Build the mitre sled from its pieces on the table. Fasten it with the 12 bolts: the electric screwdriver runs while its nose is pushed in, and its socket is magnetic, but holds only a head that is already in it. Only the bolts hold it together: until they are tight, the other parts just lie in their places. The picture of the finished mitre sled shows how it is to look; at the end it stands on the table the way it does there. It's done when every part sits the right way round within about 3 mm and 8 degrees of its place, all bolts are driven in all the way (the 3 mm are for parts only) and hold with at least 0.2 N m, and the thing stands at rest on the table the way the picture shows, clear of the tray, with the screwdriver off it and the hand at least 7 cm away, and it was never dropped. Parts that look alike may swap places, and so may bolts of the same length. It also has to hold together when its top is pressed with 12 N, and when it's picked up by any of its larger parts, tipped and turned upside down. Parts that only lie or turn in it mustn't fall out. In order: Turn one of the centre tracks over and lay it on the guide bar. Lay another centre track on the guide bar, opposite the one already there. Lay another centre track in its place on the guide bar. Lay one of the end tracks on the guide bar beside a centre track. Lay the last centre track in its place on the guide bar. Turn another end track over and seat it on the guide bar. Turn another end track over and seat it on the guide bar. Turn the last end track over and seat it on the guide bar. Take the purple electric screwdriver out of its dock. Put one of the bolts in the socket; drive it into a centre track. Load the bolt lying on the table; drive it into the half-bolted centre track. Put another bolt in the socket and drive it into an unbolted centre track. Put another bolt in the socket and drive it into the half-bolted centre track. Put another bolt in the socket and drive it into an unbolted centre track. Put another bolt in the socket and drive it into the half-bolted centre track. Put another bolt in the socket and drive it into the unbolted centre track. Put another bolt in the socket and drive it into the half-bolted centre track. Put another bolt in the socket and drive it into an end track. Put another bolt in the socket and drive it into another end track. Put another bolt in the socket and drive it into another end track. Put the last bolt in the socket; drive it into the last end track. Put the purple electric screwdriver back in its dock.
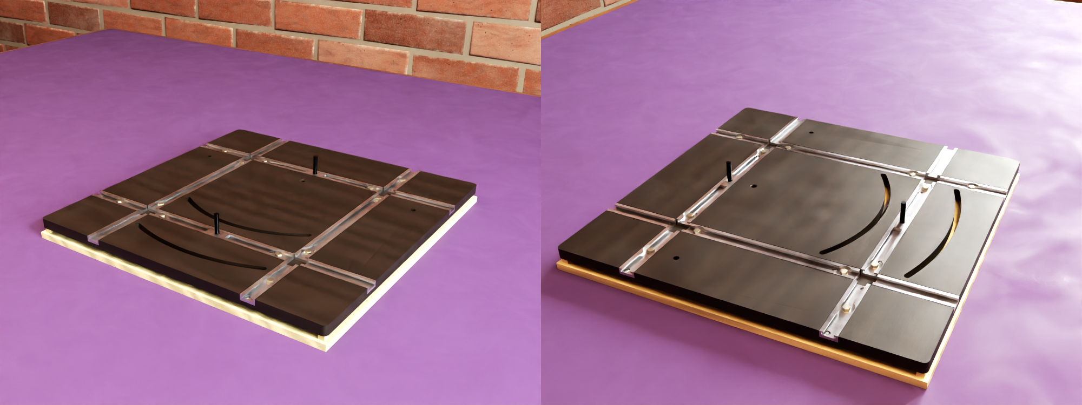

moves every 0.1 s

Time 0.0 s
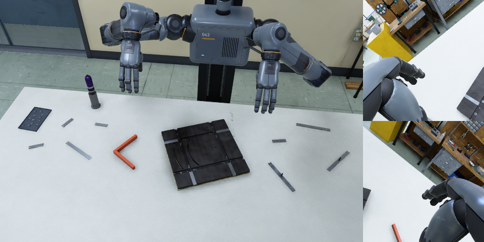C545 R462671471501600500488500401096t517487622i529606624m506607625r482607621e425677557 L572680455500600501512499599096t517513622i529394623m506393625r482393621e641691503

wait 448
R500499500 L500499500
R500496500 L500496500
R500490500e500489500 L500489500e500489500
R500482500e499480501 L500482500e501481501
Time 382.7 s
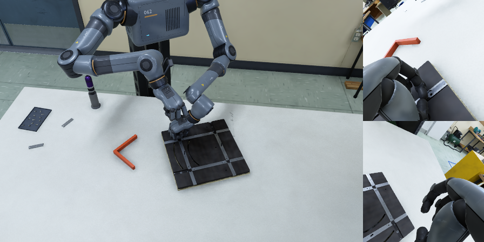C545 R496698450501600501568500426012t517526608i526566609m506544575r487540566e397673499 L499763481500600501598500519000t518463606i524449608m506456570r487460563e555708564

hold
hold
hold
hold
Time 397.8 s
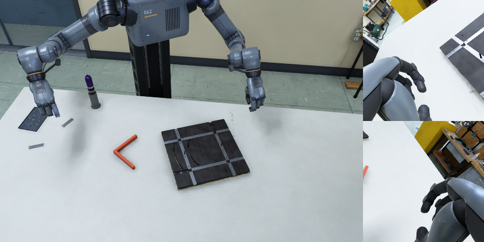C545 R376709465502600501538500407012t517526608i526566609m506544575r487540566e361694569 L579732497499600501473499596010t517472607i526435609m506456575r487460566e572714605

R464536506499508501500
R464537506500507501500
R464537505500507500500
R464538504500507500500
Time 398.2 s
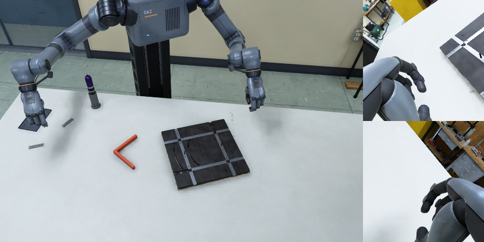C545 R360725467502600500527500404012t517526608i526566609m506544575r487540566e364697576 L579732497499600501473499596010t517472607i526435609m506456575r487460566e572714605

R463538504500507501500
R464537504500507501500
R468537504499507500500
R472537504499506500500
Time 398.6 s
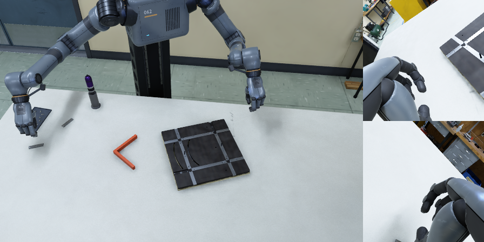C545 R345742469502600500516500401012t517526608i526566609m506544575r487540566e367701576 L579732497499600501473499596010t517472607i526435609m506456575r487460566e572714605

R477534503500505501500
R483530501500504501500
R490525501
R495518501
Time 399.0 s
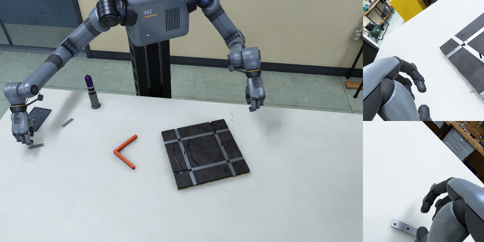C545 R337756470502600500511500401012t517526608i526566609m506544575r487540566e369704574 L579732497499600501473499596010t517472607i526435609m506456575r487460566e572714605

R498511501
R500506500
R500502500500501500500
hold
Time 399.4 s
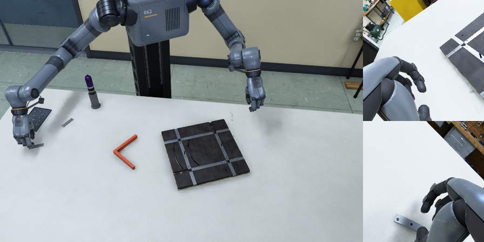C545 R336759470501600500510500401012t517526608i526566609m506544575r487540566e369705574 L579732497499600501473499596010t517472607i526435609m506456575r487460566e572714605

hold
hold
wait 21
R500501500
hold
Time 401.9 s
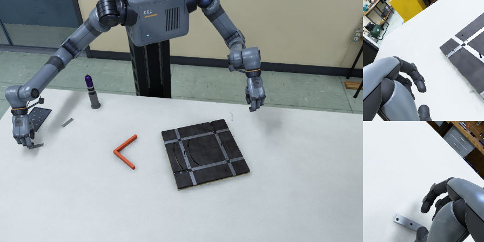C545 R336759470501600500510500401012t517526608i526566609m506544575r487540566e369705574 L579732497499600501473499596010t517472607i526435609m506456575r487460566e572714605

R500503499
R499505499
R499506499
R500506499
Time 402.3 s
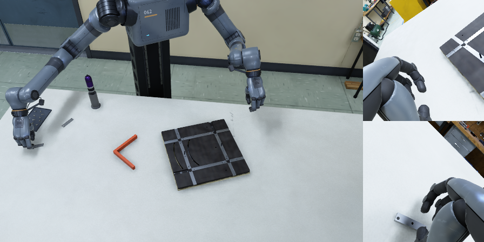C545 R336761470501600500510500401012t517526608i526566609m506544575r487540566e370705573 L579732497499600501473499596010t517472607i526435609m506456575r487460566e572714605

R500506499
R500505500
R500505500
R500505500499501500500
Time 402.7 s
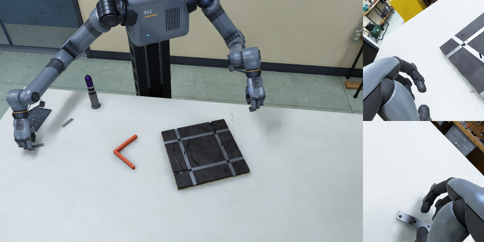C545 R336764469501600500510500400012t517526608i526566609m506544575r487540566e370706572 L579732497499600501473499596010t517472607i526435609m506456575r487460566e572714605

R500505500
R500505500
R500506500
R500506500
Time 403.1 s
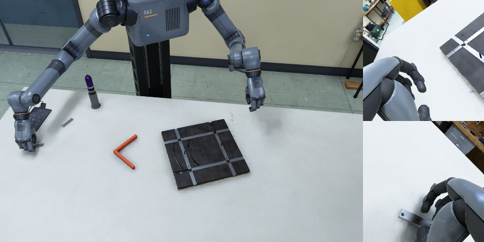C545 R336766469502600499509499400012t517526608i526566609m506544575r487540566e371706572 L579732497499600501473499596010t517472607i526435609m506456575r487460566e572714605

R500506500
R500506500
R500505500
R500499500
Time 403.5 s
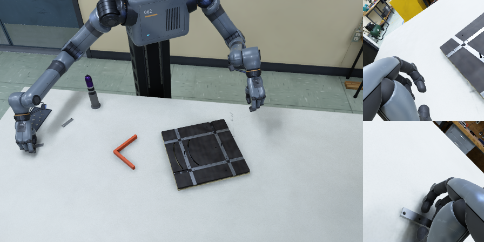C545 R336767469501600499509499400012t517527607i526566608m506544575r487540566e371707571 L579732497499600501473499596010t517472607i526435609m506456575r487460566e572714605

R500499500
hold
hold
hold
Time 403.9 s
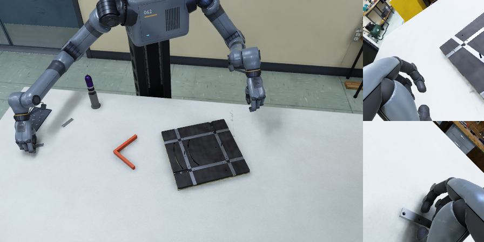C545 R336767469502600499509499400012t517527608i526566608m506544575r487540566e371707572 L579732497499600501473499596010t517472607i526435609m506456575r487460566e572714605

hold
Rt500504500i500496500
R500501500
Rt500504500i500496500
Ri500496500
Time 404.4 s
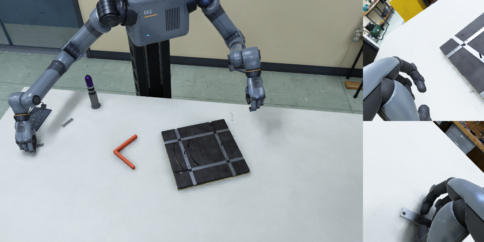C545 R336767469501600499509499400007t517530607i525563609m506544575r487540566e371707572 L579732497499600501473499596010t517472607i526435609m506456575r487460566e572714605

Rt500502500i500496500
Ri500496500
Rt500502500i500496500
Rt500503500i500496500
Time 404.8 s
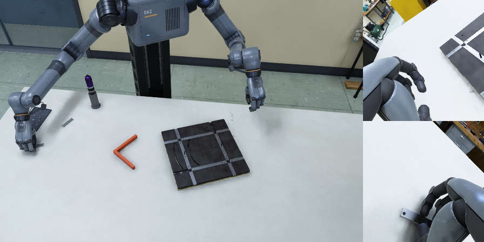C545 R336767469502600499509499400003t517532607i525558609m506544575r487540566e371707572 L579732497499600501473499596010t517472607i526435609m506456575r487460566e572714605

Rt500499500i500499500
Rt500501499i500499499m500500499r500500499
Rm500500497r500500497
Rt501503499i500497499
Rm500500497r500500497
Rt500502500m500500497r500501498
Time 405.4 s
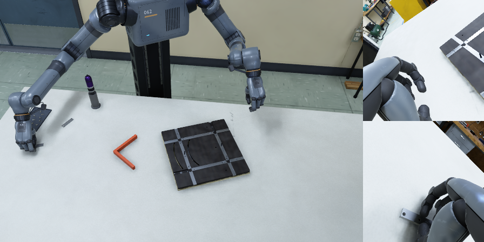C545 R336767469501600499509499400002t517532607i525557609m506544572r487540563e371707572 L579732497499600501473499596010t517472607i526435609m506456575r487460566e572714605

Rr500501498
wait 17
Lt500501500i500499500
R500500500 Lt500502500
R500498500
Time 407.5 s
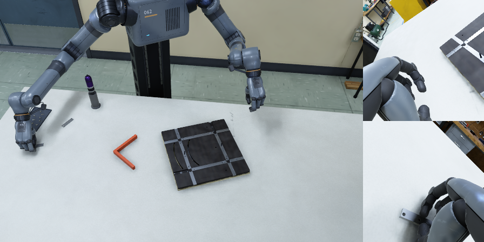C545 R336767469502600499509499400002t517532607i525557609m506544569r487541562e371707572 L579732497499600501473499596011t517473607i526434609m506456575r487460566e572714605

R500495500
R500491500t501503500
R503487498500498500500i500497499
R507483496500496500500t501503499
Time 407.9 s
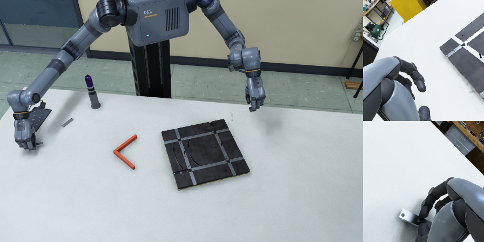C545 R336764469502600499510499401001t517532608i525557609m506544569r487541562e370706572 L579732497499600501473499596012t517474607i526434609m506456575r487460566e572714605

R512482494501493500500
R517481492501489499500
R523481489501485499500
R529481486501482499500
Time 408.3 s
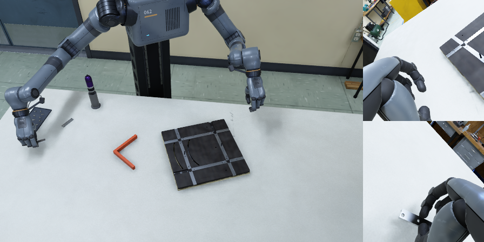C545 R343756466502600501526500403001t517532608i525556609m506544569r487541562e368703570 L579732497499600501473499596012t517474607i526434609m506456575r487460566e572714605

R532482485502481499500
R532481485502480499500
R533481485502479499500
R533482485502480499500
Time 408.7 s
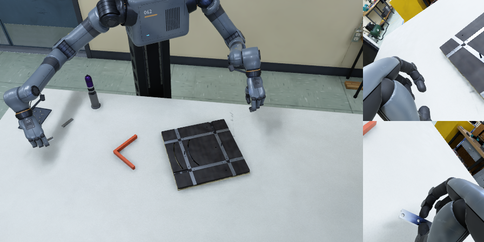C545 R358748459502600504554502416001t517532608i525556609m506544569r487541562e365699562 L579732497499600501473499596012t517474607i526434609m506456575r487460566e572714605

R533482485502480499500
R533481485502480499500
R534480485502480499500
R534481484502480499500
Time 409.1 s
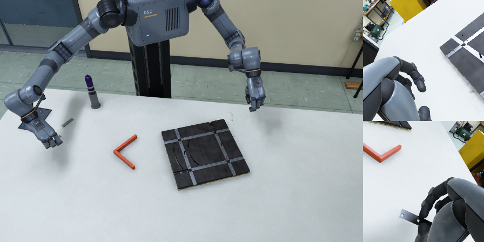C545 R373739452501600507577504437001t517532608i525556609m506544569r487541562e365695549 L579732497500600501473499596012t517474607i526434609m506456575r487460566e572714605

R534481484502480500500
R534482484502480500500
R534482484502479500500
R534481485502480500500
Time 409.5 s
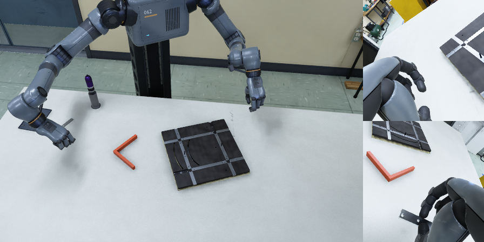C545 R388731446498599510593506464001t517533608i525556609m506544569r487541562e368691534 L579732497500600501473499596012t517474607i526434609m506456575r487460566e572714605

R532482487503482500500
R530486490504486500500
R529489492505490500500
R527494494506495499500
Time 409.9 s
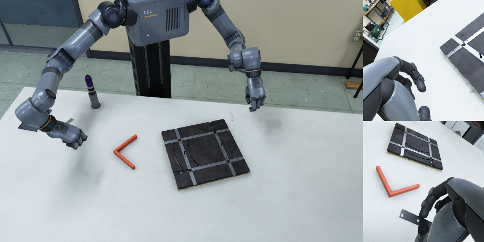C545 R401725441494599516599508486001t517533608i525556609m506544569r487541562e375687521 L579732497500600501473499596012t517474607i526434609m506456575r487460566e572714605

R525499497508499498500
R523502500510503498500
R522504501510505498500
R521504502510505498500
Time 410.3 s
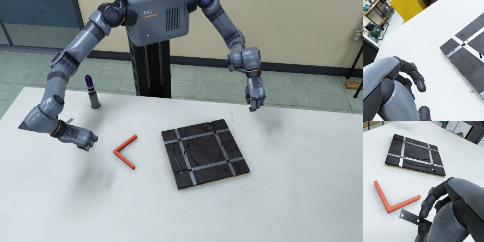C545 R413726441499595531598507484001t517533608i525556609m506544569r487541562e383688514 L579732497500600501473499596012t517474607i526434609m506456575r487460566e572714605

R521505503510505498500
R521504502510505497500
R521505502510505497500
R521505502510505497500t501503499
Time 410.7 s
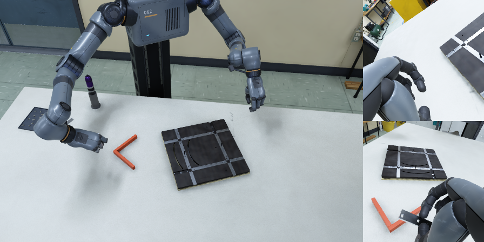C545 R421727442504590544597506478001t517533608i525556609m506544569r487541562e387689511 L579732497499600501473499596012t517474607i526434609m506456575r487460566e572714605

R522506502510505497500
R522506502510505497500
R521505502510505497500
R521505502510505496500
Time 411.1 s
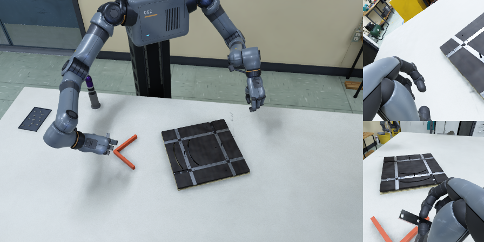C545 R431729444512581557596505472001t517533608i525556609m506544569r487541562e393691508 L579732497499600501473499596012t517474607i526434609m506456575r487460566e572714605

R522505502510505496500
R523505502510505496500
R523505502510505496500
R521505503509505496500
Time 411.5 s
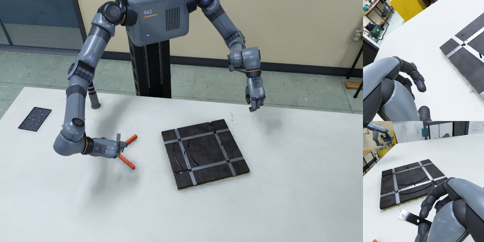C545 R441731445522570568594504465001t517533608i525556609m506544569r487541562e399693506 L579732497499600501473499596012t517474607i526434609m506456575r487460566e572714605

R521505504509505496500
R521505504510505495500
R521505503510505495500
R520505502509506495500
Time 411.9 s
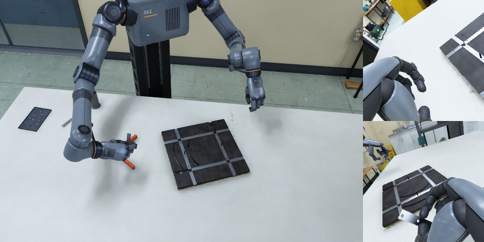C545 R451733446532558575591503459001t517533608i525556609m506544569r487541562e404695506 L579732497499600501473499596012t517474607i526434609m506456575r487460566e572714605

R520505502509506495500
R520506503509505495500
R521505502509505495500
R522505502509505495500
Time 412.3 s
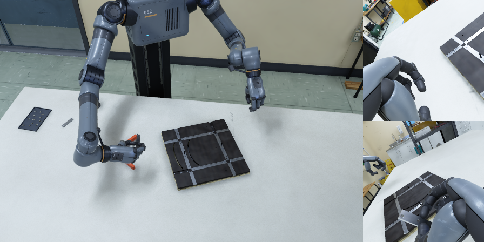C545 R461735447542544579588503452001t517533608i525556609m506544569r487541562e409698506 L579732497499600501473499596012t517474607i526434609m506456575r487460566e572714605

R522505502509505494500
R521506503508505494500
R521506503508505494500
R520506503509505494500
